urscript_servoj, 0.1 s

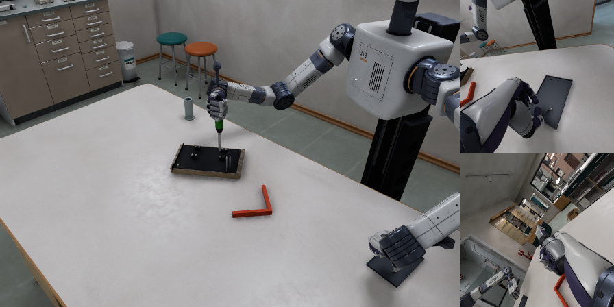R joints 36 18 -9 77 107 -68 21, 618 -95 282, -33 94 6, 94 33 4, 0, tips 54 100 78, 22 34 62, 5 29 63, -11 30 68, -28 41 75. L joints 77 70 -101 71 121 -95 -116, 390 487 54, -22 11 -97, 44 90 0, 0, tips 18 -36 106, 19 -58 108, 6 -43 74, -10 -41 65, -21 -39 59. Torso joints 662. Base. Camera 1034 867 856, -32 -74 -59, -92 39 0
servoj([0.6353, 0.3141, -0.1539, 1.3448, 1.8636, -1.1808, 0.3705]) # right
rq_move(255) # right
set_thumb([0.054, 0.100, 0.078]) # right
set_index([0.022, 0.034, 0.062]) # right
set_middle([0.005, 0.029, 0.063]) # right
set_ring([-0.011, 0.030, 0.068]) # right
set_little([-0.028, 0.041, 0.075]) # right
servoj([1.3378, 1.2271, -1.7663, 1.2461, 2.1118, -1.6545, -2.0207]) # left
rq_move(255) # left
set_thumb([0.018, -0.036, 0.106]) # left
set_index([0.019, -0.058, 0.108]) # left
set_middle([0.006, -0.043, 0.074]) # left
set_ring([-0.010, -0.041, 0.065]) # left
set_little([-0.021, -0.039, 0.059]) # left
set_torso([0.662])
set_base([0.000, 0.000, 0.0000])

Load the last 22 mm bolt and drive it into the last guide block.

servoj([0.6353, 0.3166, -0.1550, 1.3480, 1.8616, -1.1809, 0.3711]) # right
set_index([0.022, 0.036, 0.061]) # right
set_middle([0.005, 0.032, 0.059]) # right
set_ring([-0.011, 0.032, 0.064]) # right
set_little([-0.028, 0.041, 0.073]) # right
servoj([1.3058, 1.2093, -1.7671, 1.2222, 2.1125, -1.6296, -2.0404]) # left
rq_move(253) # left
set_thumb([0.017, -0.036, 0.107]) # left
set_index([0.018, -0.058, 0.108]) # left
set_middle([0.006, -0.044, 0.075]) # left
